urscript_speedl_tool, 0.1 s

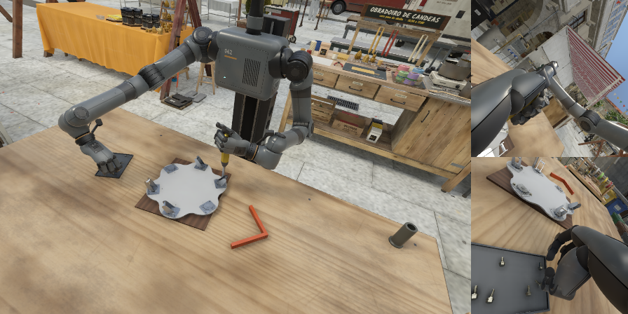R -426 661 660, 2 100 -1, 87 -2 -49, 3, tips 17 33 108, 25 60 109, 6 44 75, -13 41 66. L -16 460 722, -65 -13 75, 73 15 66, 0, tips 70 -93 79, 24 -38 71, 6 -37 70, -13 -33 65. Camera 690, 7 63 77, 99 -11 0

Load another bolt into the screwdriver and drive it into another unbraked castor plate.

speedl(in_tool([0.000, 0.000, 0.000, 0.00, 0.00, 0.00]), a=5) # right
rq_move(249) # right
set_thumb([0.000, 0.000, 0.000]) # right
set_index([0.000, 0.000, 0.000]) # right
set_middle([0.000, 0.000, 0.000]) # right
set_ring([0.000, 0.000, 0.000]) # right
speedl(in_tool([0.000, 0.000, 0.000, 0.00, 0.00, 0.00]), a=5) # left
rq_move(255) # left
set_thumb([0.000, 0.000, 0.000]) # left
set_index([0.000, 0.000, 0.000]) # left
set_middle([0.000, 0.000, 0.000]) # left
set_ring([0.000, 0.000, 0.000]) # left
